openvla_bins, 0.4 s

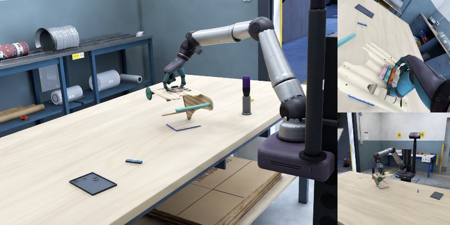R 26 -109 1933, 6 96 27, -92 17 -37, 34, tips 15 14 119, 15 81 120, 7 45 63, -10 44 56, -21 41 51. Base. Camera 622, -6 -96 -28

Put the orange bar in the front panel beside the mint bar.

128 125 128 128 128 128 90 128 127 130 128 130 130 128 128 127 128 128 128 128 128 128 128 128 128
